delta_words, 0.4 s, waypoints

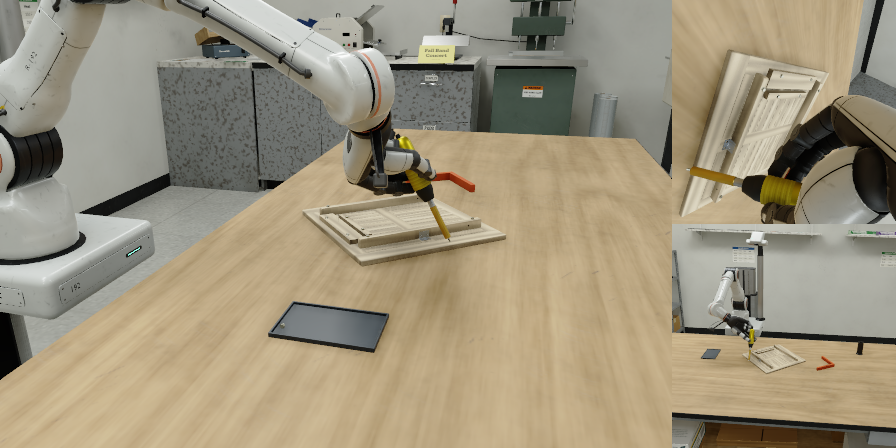R 136 259 945, 77 39 51, -64 45 62, 24, tips 22 45 176, 33 91 178, 9 89 178, -14 61 80, -31 59 73. Base. Camera 1167, 0 34 94, 100 1 0

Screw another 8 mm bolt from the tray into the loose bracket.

R right 16 up 8 away 29 tipaway 8 cw 8 tipleft 13 close 14t503533488i498483494m499483492r499500500l501501500 B500500500
